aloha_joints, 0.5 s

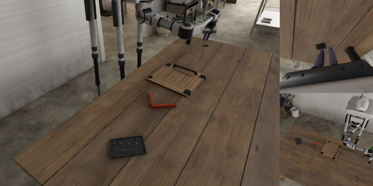R joints 12 83 -83 96 -85 87 134, 638 355 76, -18 21 -96, -77 -63 0, 16. Torso joints 568. Base. Camera 1034 -1254 672, -44 67 -60, 83 55 0
[0.216, 1.443, -1.447, 1.672, -1.482, 1.511, 2.336, 0.14, 0.568, 0.000, 0.000, 0.000]

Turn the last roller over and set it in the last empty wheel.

[0.217, 1.443, -1.446, 1.673, -1.482, 1.511, 2.337, 0.14, 0.568, 0.010, 0.037, 0.000]
